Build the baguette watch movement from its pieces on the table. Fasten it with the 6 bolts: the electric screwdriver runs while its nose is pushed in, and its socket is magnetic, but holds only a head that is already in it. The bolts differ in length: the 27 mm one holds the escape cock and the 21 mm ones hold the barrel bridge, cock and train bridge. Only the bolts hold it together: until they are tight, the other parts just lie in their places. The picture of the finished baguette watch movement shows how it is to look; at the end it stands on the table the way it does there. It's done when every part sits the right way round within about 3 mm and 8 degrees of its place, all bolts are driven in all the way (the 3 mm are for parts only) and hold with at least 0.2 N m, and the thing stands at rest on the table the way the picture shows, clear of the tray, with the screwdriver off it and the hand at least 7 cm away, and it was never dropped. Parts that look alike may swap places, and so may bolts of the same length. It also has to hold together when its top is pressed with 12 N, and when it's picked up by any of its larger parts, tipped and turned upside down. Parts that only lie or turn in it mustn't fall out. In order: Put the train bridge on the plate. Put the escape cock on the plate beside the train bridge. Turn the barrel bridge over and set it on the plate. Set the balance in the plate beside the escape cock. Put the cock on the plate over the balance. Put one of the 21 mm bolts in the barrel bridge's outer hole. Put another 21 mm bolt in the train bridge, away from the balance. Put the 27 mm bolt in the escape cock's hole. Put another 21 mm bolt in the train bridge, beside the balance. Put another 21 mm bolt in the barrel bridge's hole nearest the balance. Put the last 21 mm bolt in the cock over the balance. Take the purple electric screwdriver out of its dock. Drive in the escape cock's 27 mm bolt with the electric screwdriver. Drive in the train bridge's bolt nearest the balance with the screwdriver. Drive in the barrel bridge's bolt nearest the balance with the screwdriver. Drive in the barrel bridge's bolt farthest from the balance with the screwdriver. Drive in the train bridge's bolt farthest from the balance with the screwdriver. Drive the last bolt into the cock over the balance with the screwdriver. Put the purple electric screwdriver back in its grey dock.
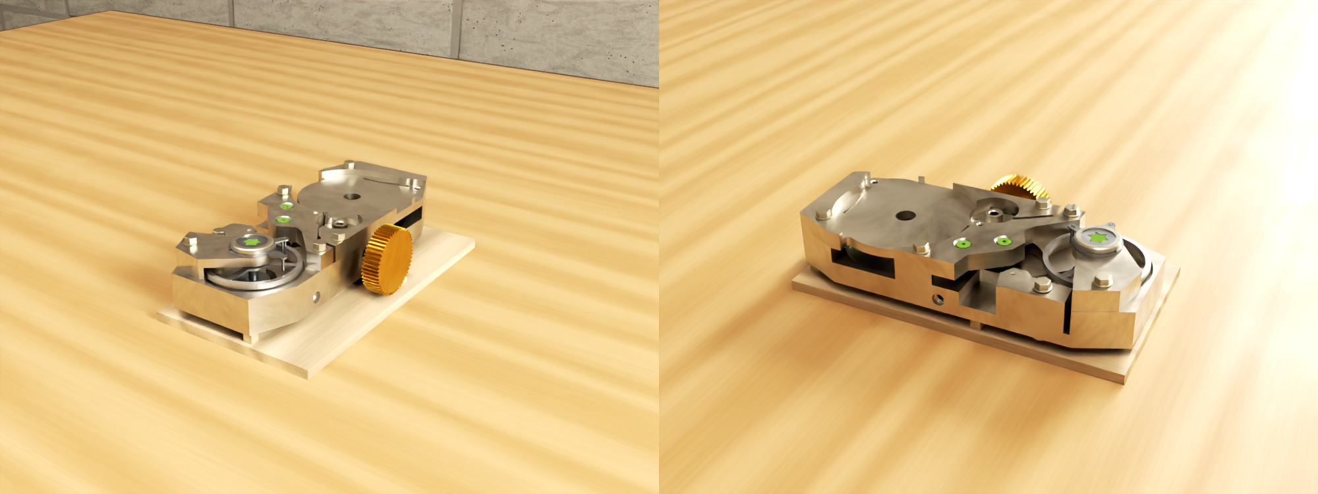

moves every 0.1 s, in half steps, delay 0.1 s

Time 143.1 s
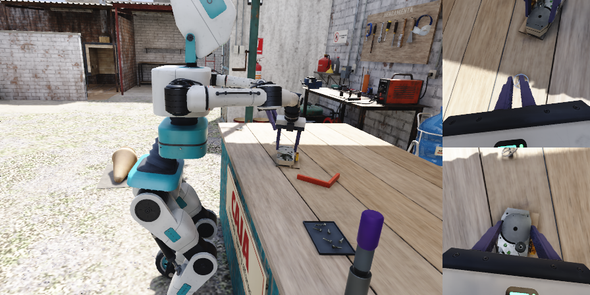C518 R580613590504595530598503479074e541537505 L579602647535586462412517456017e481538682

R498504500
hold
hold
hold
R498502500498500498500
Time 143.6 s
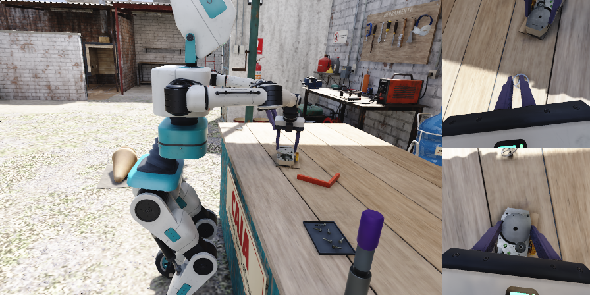C518 R580613590506595530598500479074e541537504 L579602647535586462412517456017e481538682

hold
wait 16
R498506500498500500514
R498506500498500500507
hold
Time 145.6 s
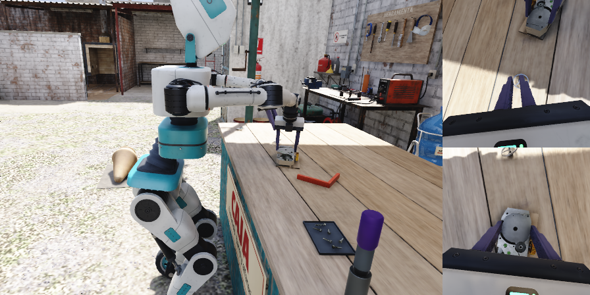C518 R580613590506595530598500479074e541537504 L579602647535586462412517456017e481538682

hold
hold
R500498500
hold
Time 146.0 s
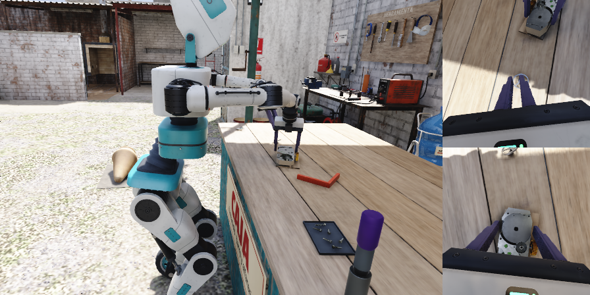C518 R580614590506595530598500479088e541537504 L579602647535586462412517456017e481538682

hold
hold
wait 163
R500496500 L498502500502498502540
R500482500 L494512504504490508540
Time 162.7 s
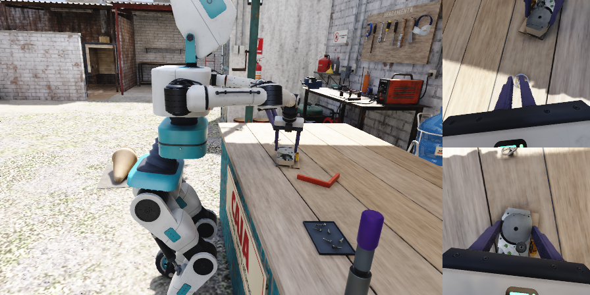C518 R580614590507595529598500479081e541537504 L579602647535586462412517456017e481538682

R500464498502498500460 L490524508507480514540
R495442488512492497460 L489534511511468521540
R491428474526486495460 L490540506513462523540
R484436461542476492460 L500536498509476516500
